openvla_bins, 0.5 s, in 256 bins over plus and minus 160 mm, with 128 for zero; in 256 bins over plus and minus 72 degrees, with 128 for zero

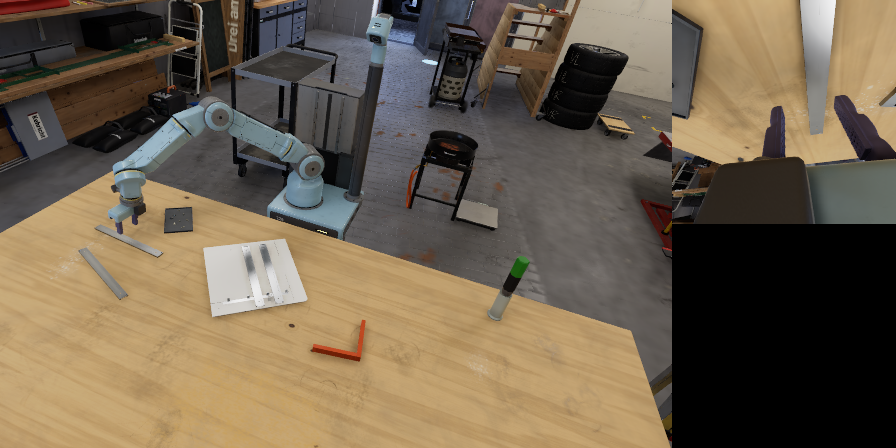R -684 -7 1370, -24 75 62, -41 50 -77, 50. Base. Camera 1691, 12 -80 -58

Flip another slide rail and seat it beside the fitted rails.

128 128 128 128 128 128 178 127 59 128
